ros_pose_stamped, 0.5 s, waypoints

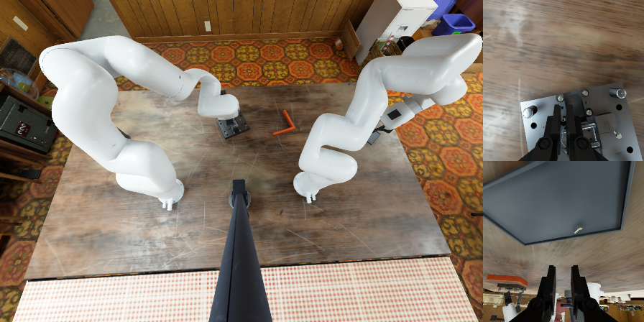R 314 -689 76, -16 56 -82, -94 -35 -5, 18. L 436 47 64, 47 9 -88, 18 -98 0, 6. Camera -104 -3 782, 36 -2 -93, -5 -100 0
right_pose: {position: {x: 0.3136, y: -0.6894, z: 0.0764}, orientation: {x: -0.786, y: 0.538, z: 0.235, w: 0.193}}
right_gripper: {position: 0.0180}
left_pose: {position: {x: 0.4361, y: 0.0466, z: 0.0644}, orientation: {x: -0.965, y: -0.089, z: -0.245, w: 0.024}}
left_gripper: {position: 0.0058}

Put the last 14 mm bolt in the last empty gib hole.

right_pose: {position: {x: 0.3058, y: -0.7017, z: 0.0586}, orientation: {x: -0.767, y: 0.567, z: 0.241, w: 0.179}}
left_pose: {position: {x: 0.4362, y: 0.0462, z: 0.0647}, orientation: {x: -0.965, y: -0.089, z: -0.245, w: 0.024}}
left_gripper: {position: 0.0000}
